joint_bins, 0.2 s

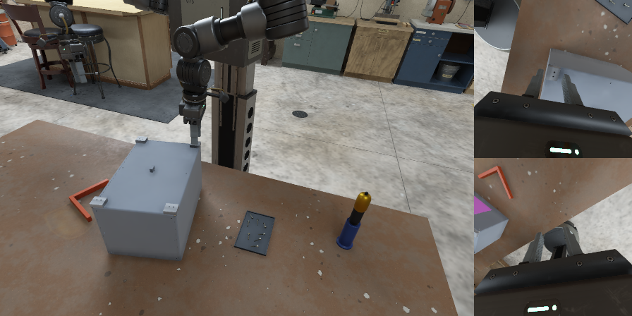R joints 109 58 -109 119 -69 8 -17, 470 -332 286, 11 21 -97, -19 -96 -23, 39. L joints 102 28 -114 115 -69 2 -70, 470 201 221, 1 -1 -100, 90 43 0, 37. Torso joints 803. Base. Camera 1058 660 678, -72 -38 -58, -50 87 5

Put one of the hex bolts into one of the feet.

128 128 128 128 128 128 128 91 132 132 130 131 124 128 148 94 128 128 128 128
